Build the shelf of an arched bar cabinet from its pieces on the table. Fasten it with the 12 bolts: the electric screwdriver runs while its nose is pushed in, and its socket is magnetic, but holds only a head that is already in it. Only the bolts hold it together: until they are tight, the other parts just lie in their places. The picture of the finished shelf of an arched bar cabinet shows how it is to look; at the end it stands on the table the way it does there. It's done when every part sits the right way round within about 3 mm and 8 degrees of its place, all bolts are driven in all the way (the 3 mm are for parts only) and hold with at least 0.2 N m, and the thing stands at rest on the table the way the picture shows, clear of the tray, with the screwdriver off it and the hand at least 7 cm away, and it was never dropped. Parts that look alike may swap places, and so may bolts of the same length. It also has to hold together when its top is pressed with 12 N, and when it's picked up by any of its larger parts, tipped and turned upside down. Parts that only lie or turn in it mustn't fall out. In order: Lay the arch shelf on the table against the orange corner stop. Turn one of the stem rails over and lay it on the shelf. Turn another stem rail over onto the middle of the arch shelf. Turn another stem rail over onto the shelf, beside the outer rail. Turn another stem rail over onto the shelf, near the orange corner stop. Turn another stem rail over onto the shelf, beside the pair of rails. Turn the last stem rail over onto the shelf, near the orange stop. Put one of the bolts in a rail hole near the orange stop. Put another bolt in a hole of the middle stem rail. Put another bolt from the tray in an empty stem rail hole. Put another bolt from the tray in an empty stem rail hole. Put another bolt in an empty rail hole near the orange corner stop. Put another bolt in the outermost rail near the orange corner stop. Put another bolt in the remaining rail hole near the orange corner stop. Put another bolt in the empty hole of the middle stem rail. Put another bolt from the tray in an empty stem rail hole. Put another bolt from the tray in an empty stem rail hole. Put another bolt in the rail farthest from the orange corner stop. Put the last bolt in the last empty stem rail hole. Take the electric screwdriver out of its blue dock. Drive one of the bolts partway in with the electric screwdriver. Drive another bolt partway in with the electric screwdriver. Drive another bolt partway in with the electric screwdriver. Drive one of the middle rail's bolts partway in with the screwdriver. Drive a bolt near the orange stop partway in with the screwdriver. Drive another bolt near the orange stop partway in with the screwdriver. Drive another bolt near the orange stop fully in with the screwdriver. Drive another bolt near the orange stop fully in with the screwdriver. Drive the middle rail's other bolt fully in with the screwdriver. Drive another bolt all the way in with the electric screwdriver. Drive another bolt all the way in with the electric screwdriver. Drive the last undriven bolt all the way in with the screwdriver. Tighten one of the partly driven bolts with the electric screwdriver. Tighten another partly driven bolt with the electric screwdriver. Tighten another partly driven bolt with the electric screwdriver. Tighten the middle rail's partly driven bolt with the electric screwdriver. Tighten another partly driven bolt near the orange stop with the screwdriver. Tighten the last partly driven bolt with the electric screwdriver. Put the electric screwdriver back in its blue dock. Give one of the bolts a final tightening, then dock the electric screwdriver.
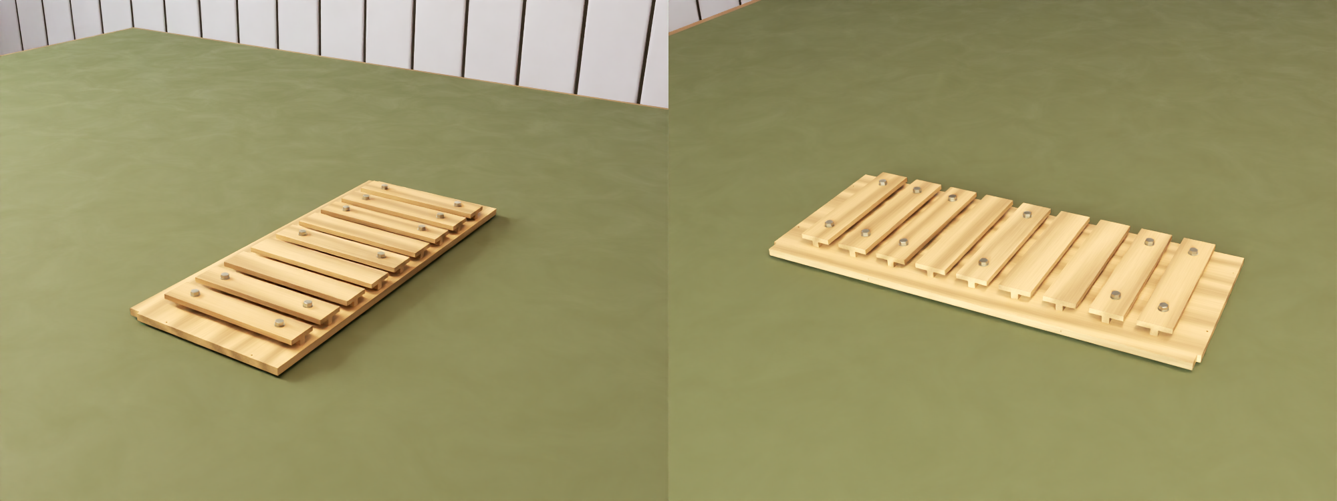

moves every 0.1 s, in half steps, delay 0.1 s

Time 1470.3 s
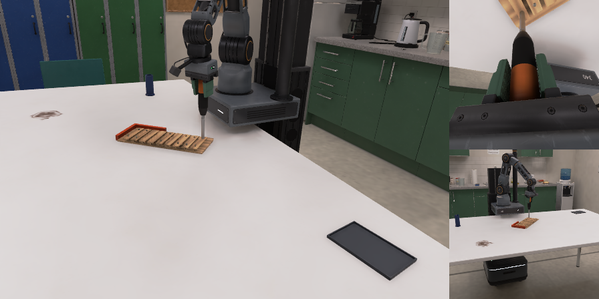C524 R485573524509599512419500559033e505469578

R496498501
hold
R497498497
R499498496
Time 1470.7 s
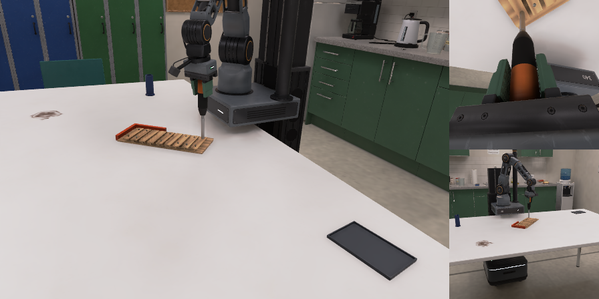C524 R484573524510599512420500559033e505469577

R501498498
R502498501
hold
hold
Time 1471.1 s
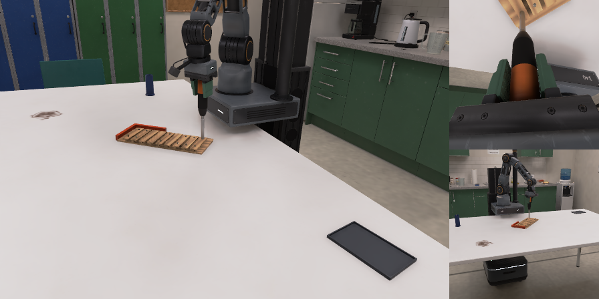C524 R485573524509599512420500559033e505469577

R500500500
hold
R500498500
hold
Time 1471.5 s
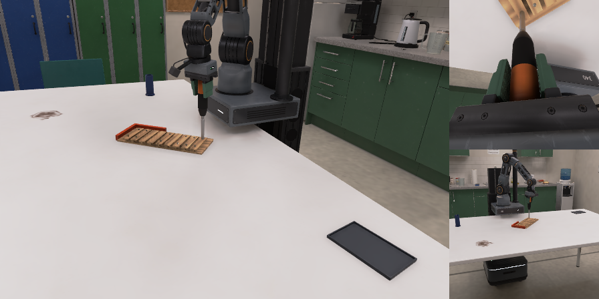C524 R485573524509599512420500559033e505469577

hold
hold
hold
hold
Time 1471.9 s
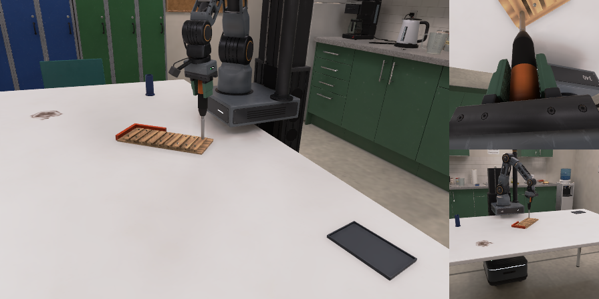C524 R485573524509599513420500559033e505469577

hold
hold
hold
hold
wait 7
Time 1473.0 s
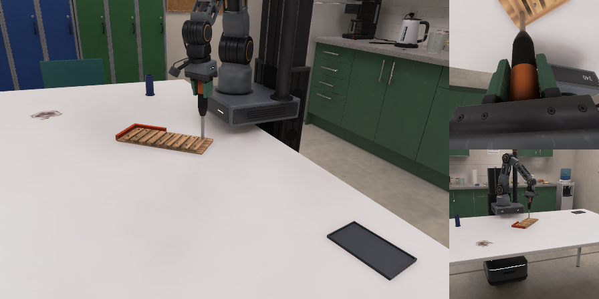C524 R485573524509599513420500559033e505469577

hold
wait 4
R500500500
hold
R500502500
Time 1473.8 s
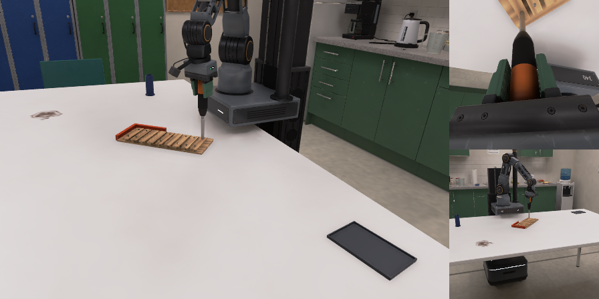C524 R485573524509599513420500559033e505469577

R500504500
R500506500
R501506502
R501508502
hold
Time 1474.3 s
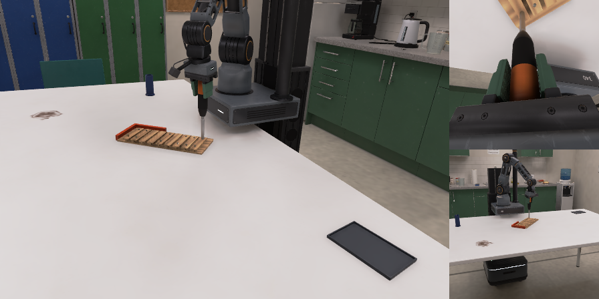C524 R485574524509599512420500559033e505469577

hold
R500506500
hold
hold
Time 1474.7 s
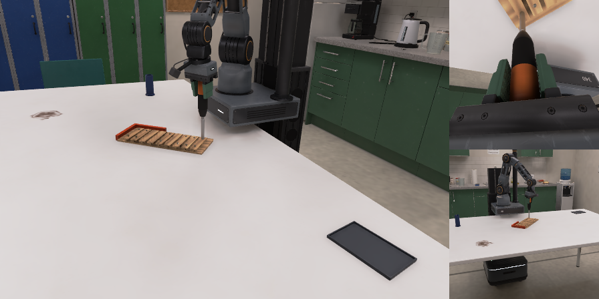C524 R485574524509599513419500559033e504469576

hold
hold
hold
hold
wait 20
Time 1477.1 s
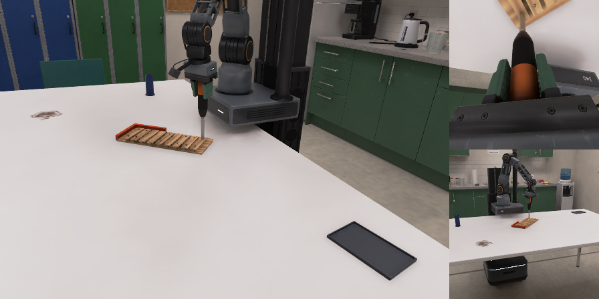C524 R485574524509599513420500559033e504469576

hold
hold
R501504502
R501500502
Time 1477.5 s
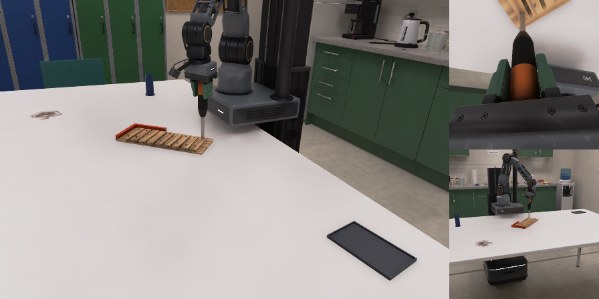C524 R485574524509599513419500559033e504469577

R501496502
R500496500
R500498500
hold
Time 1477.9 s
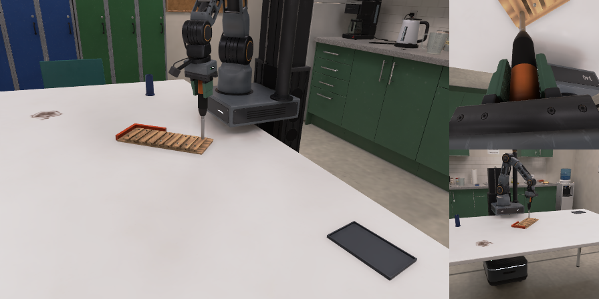C524 R485573524509599513419500559033e505469577

hold
hold
hold
hold
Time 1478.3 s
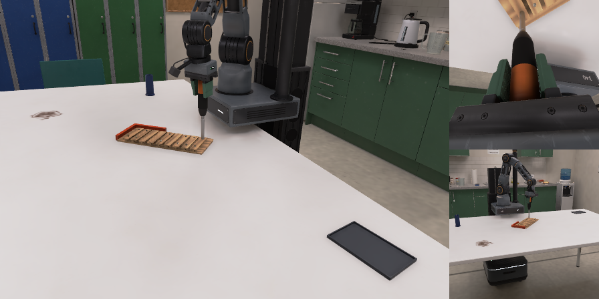C524 R485573524509599512420500559033e505469577

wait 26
R498498499
hold
R501498496
R503498497
R504498501
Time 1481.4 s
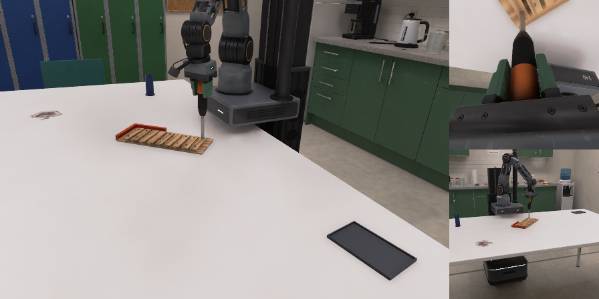C524 R485573523509599513420500559033e505469577

hold
R503500503
R501500504
R500498500500500500500
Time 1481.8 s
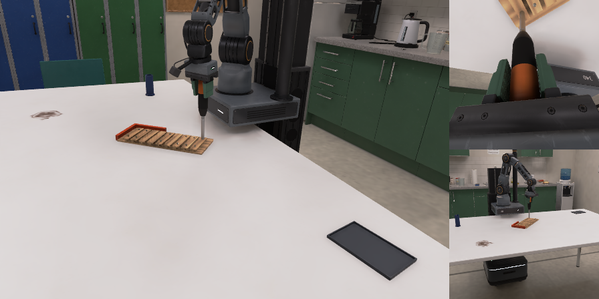C524 R485573523508599512420499559033e505469578

R500498500501500498500
hold
hold
R502498501
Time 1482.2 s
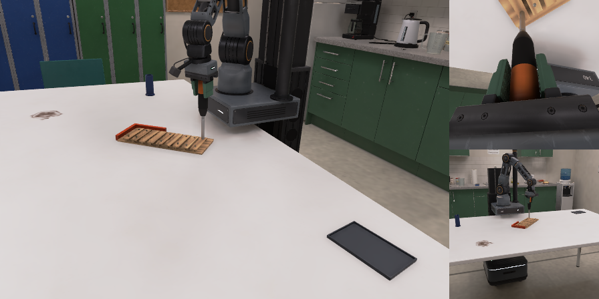C524 R485573523509599512419500559033e505469577

hold
hold
hold
hold
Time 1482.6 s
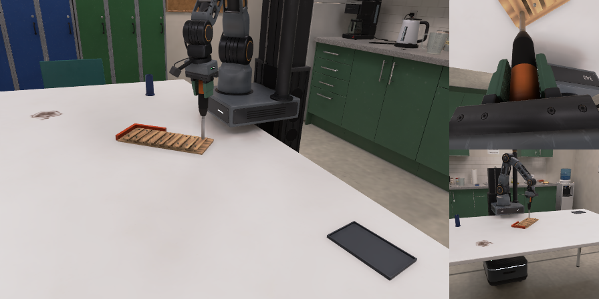C524 R485573524509599512419500559033e505469577

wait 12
R501500502
R498500501
R498502501
hold
R500504500
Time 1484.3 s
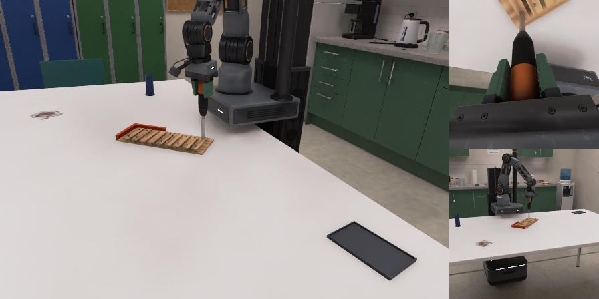C524 R485573524509599512419500559033e505469577

R500506500
R500506500
R498508501
hold
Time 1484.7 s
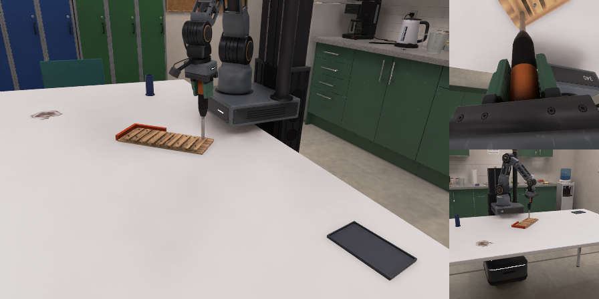C524 R485574523509599513419500559033e504469577

R500506500500500500500
hold
hold
hold
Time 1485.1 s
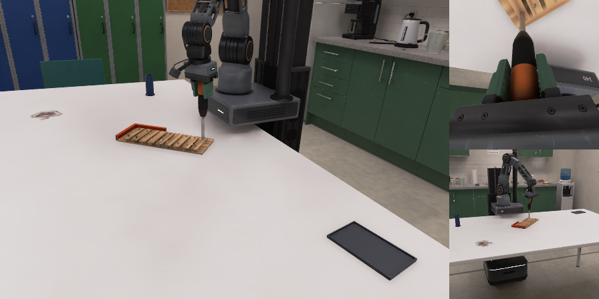C524 R485574523509599513419500559033e504469576

hold
hold
hold
hold
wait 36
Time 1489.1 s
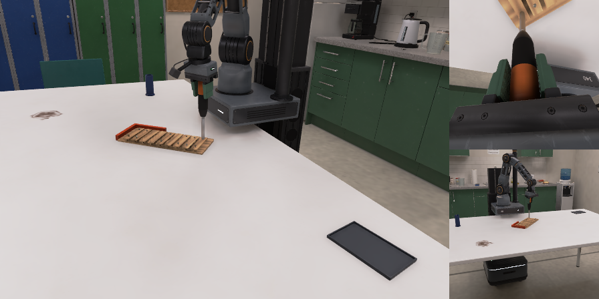C524 R485574523509599513419500559033e504469576

hold
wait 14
R498508501
R498510501
hold
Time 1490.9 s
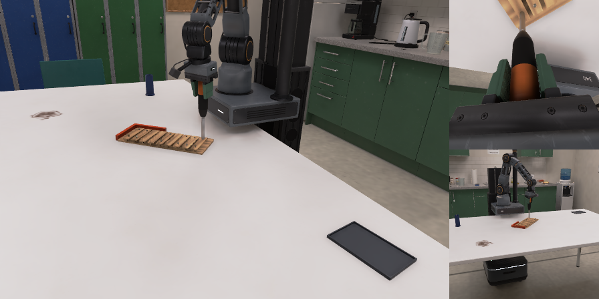C524 R485574523510599513419500559033e504470576

R500508500
hold
hold
hold
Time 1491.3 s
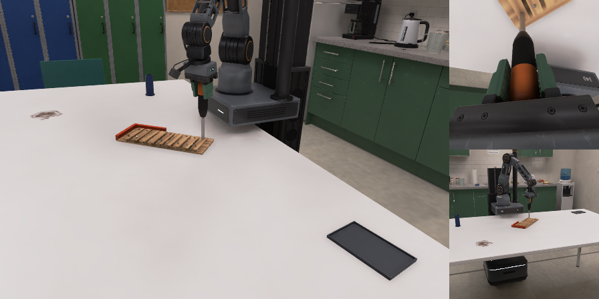C524 R485574523510599513419500559033e504470576

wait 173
R501506502
R501500502
R502496499501500502500
R505498496503500503500
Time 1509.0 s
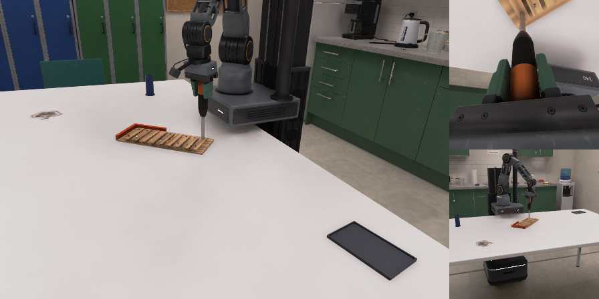C524 R485573523509599513419500559033e505469577

R510500493504500507500
R515502489507500510500
R517504486510500512500
R519504486510500514500
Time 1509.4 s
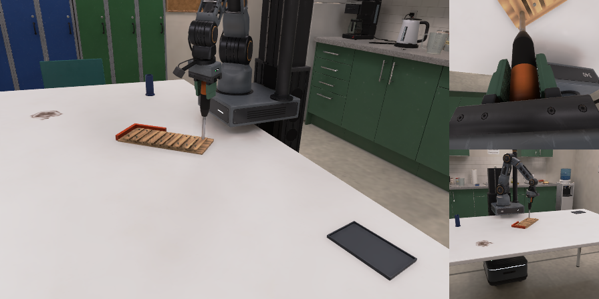C524 R488573521501598519420490559033e506470574

R521504485509500514500
R521506485509500514500
R521506485510500514500
R519506488510500512500
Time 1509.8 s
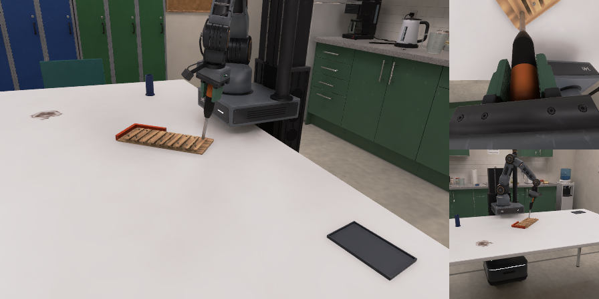C524 R492574518490596526422476557033e508472569

R519508488510500512500
R519508488510500512500
R517510488510500512500
R516508491507500510500
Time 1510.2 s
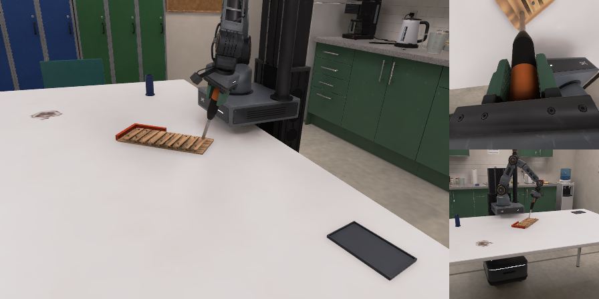C524 R496576515480592534425463555033e510474562

R514508491507500508500
R510506493506500506500
R509504495504500505500
R505500496502500501500
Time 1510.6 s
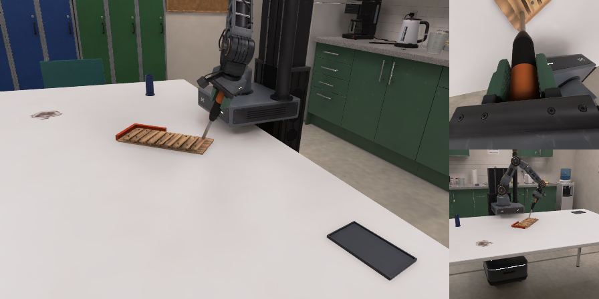C524 R499577514474589538428456553033e512476558

R501494498
R500488500
R500484500
R500484500501500502500
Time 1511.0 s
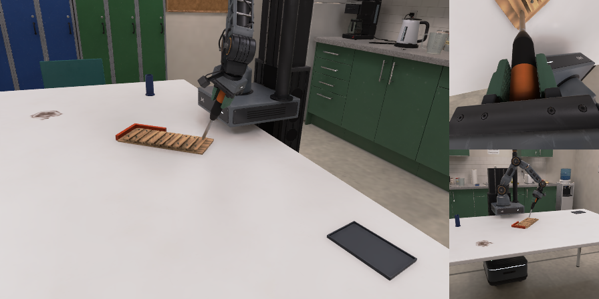C524 R499575513474589538427456553033e512476559

R500484500500500500500
R497478503499498496500
R491476505496494493500
R483478507492488488500
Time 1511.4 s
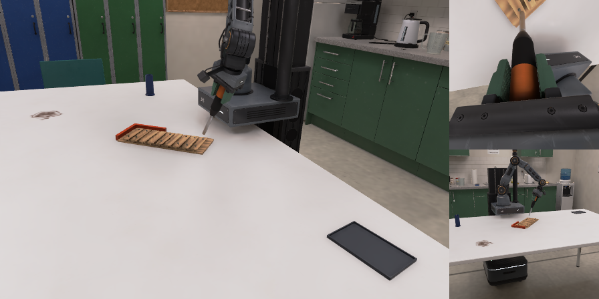C524 R498571514476590536425459552033e512474562

R476484511490484482500
R469484514489480476500
R465486515488478474500
R465488515487476472500
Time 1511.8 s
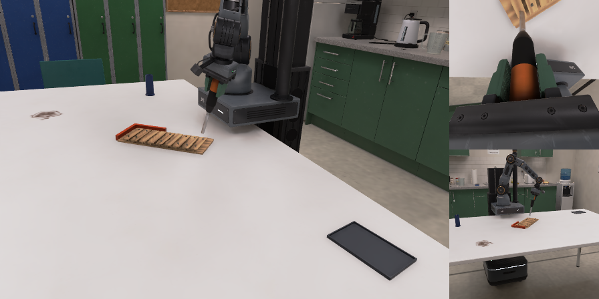C524 R492568516487596525413477543033e509471572

R464490513488478474500
R468492510489480478500
R473496506490484482500
R482498503495490489500
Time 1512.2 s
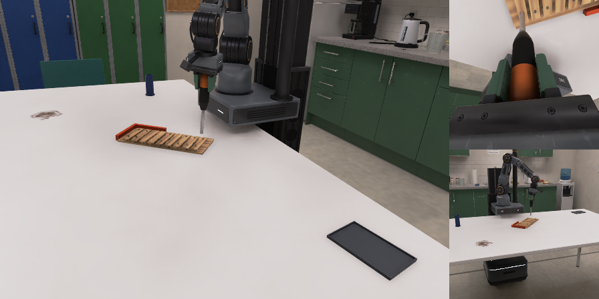C524 R485567519501599516405496530033e506469577

R490498501496494495500
R496498501
R499498502499500498500
hold
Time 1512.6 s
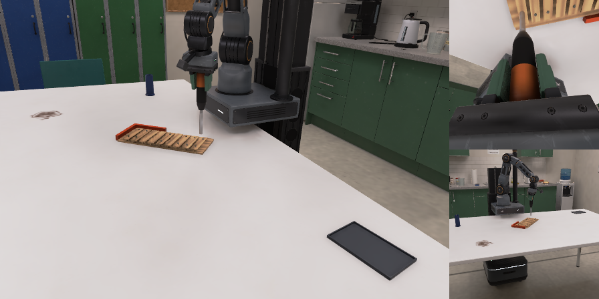C524 R484567519504599514404500528033e506469577

hold
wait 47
R499498498
R497498490
R494500481
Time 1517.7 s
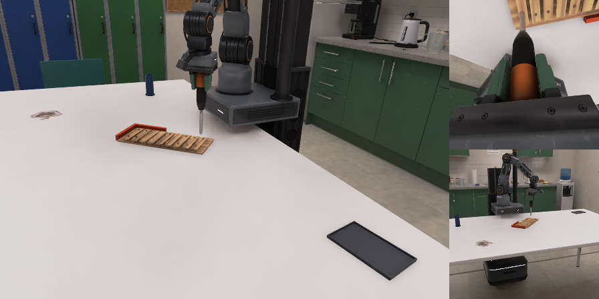C524 R483567518504599514404500528033e505469577

R488500460
R481498439
R482498443
R488500460
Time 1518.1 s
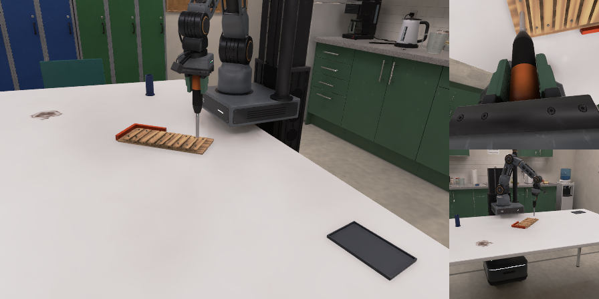C524 R480567507504599515404500528033e502472568

R494498481
hold
hold
hold
hold
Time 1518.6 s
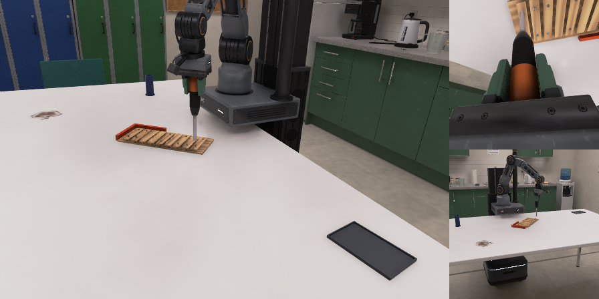C524 R479567505504599514404500528033e502473566

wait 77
R500500500500506500500
R500502500500516500500
R499504502500522500500
R501506504500524500500
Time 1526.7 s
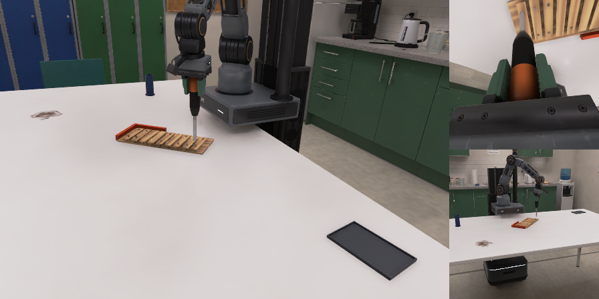C524 R479567505505599514406500535033e501473566

R503506503500526500500
R503504503500526500500
R501504504500526500500
R501504504500526500500
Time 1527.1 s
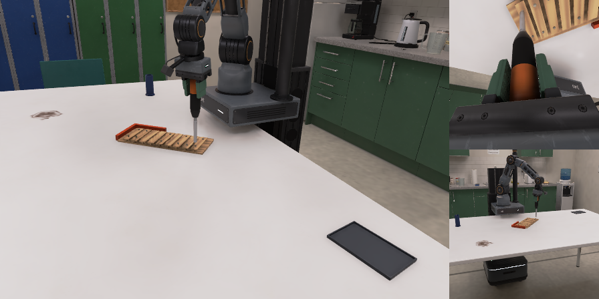C524 R480569506508599513415500553033e501473566

R501504504500526500500
R501504502500526500500
R500506500500520500500
R500506500
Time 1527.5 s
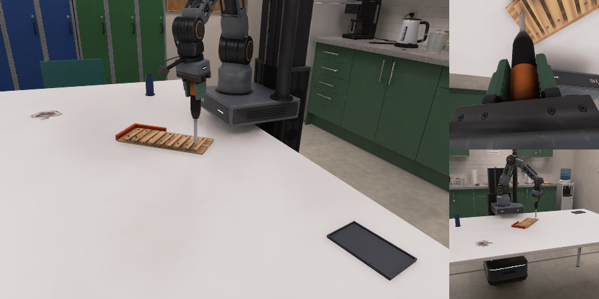C524 R480570506510599511427500568033e501474566

R500504500
R498502501
R500502500
R501502502
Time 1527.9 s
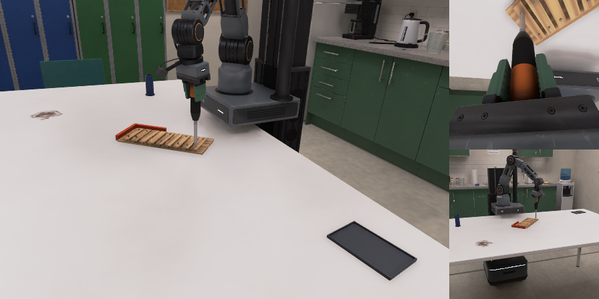C524 R480572506510599511428500570033e500474565

R501502502
hold
R500500500
R500500500
